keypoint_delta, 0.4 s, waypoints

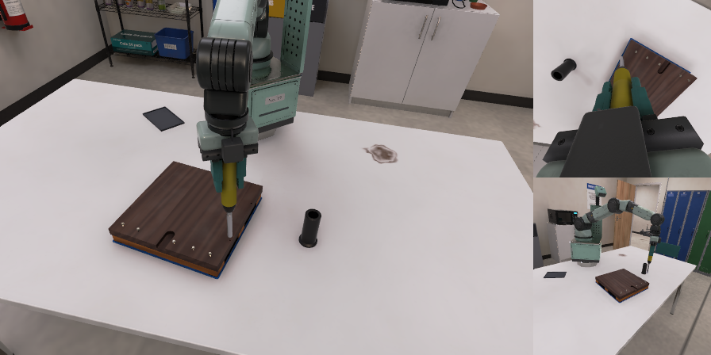R -48 418 479, 0 100 0, -95 0 -31, 30. Camera 684, 4 65 76, 100 -5 0

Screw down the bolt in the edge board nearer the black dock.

R460531484472500490528500508
